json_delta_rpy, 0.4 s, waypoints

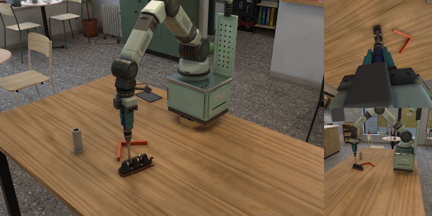R 530 67 223, 2 -1 -100, -24 -97 0, 31. Camera 1294 986 883, -65 -62 -45, -69 73 -1

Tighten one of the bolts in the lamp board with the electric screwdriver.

{"arm": {"position": {"x": -1.2, "y": 0.0, "z": -8.0}, "rotation": {"roll": 0.0, "pitch": 0.1, "yaw": 0.0}, "grip": 0.00}}
